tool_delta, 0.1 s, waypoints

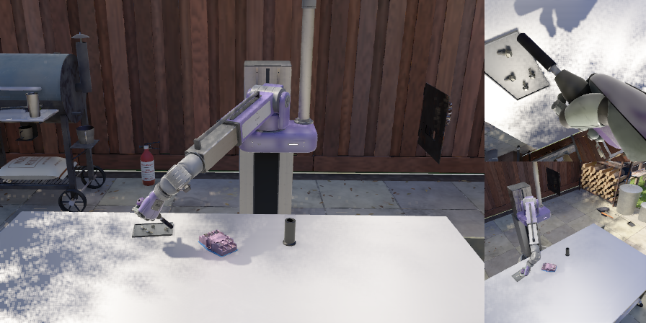R -364 759 1547, -72 29 63, -18 80 -58, 0, tips 36 65 102, 19 31 76, 6 29 74, -9 25 70, -21 27 71. Base. Camera 877, 0 35 94, 100 0 0

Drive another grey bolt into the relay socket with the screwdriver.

R497520503497487473500t497508495i501498476m500500496r501503482l502500475 B500499500
